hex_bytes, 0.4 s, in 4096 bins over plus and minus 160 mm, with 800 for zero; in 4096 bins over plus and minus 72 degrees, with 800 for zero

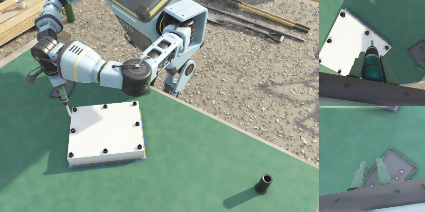R -456 977 1038, 39 82 -42, -72 -2 -70, 21. L -374 788 741, -1 100 0, -52 -1 85, 31. Base. Camera 1819, 0 76 65, 100 0 0

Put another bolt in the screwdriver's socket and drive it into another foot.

54B73A7FB81F5347D3C3C9EB3C39027F97FC755FFF800800800
